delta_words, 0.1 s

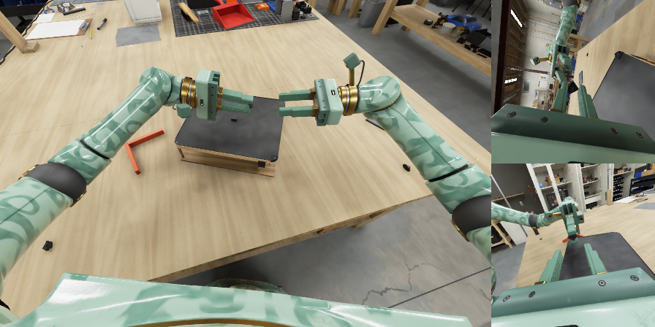R 93 306 372, -99 15 8, 8 -1 100, 42. L 4 313 380, 98 17 -7, -17 98 1, 20. Base. Camera 1278, 0 84 55, 100 0 0

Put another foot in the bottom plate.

R right 0 L right 0 close 2 B501499497
